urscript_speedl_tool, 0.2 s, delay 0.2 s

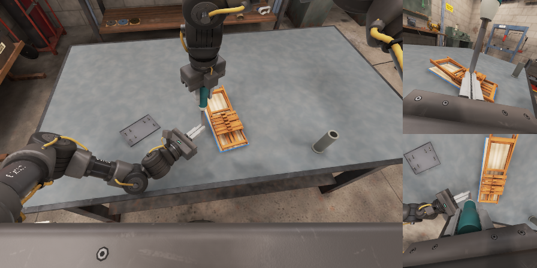R 5 421 392, 0 100 2, 83 -1 56, 35. L -1 582 389, 71 2 71, 71 0 -71, 1. Base. Head 0 58. Camera 683, 0 85 53, 100 0 0

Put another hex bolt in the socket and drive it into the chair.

speedl(in_tool([0.000, 0.000, 0.000, 0.00, 0.00, 0.00]), a=5) # right
rq_move(255) # right
speedl(in_tool([0.000, 0.000, 0.000, 0.00, 0.00, 0.00]), a=5) # left
rq_move(254) # left
set_base([0.000, 0.000, 0.00])
set_head([0.00, 0.00])
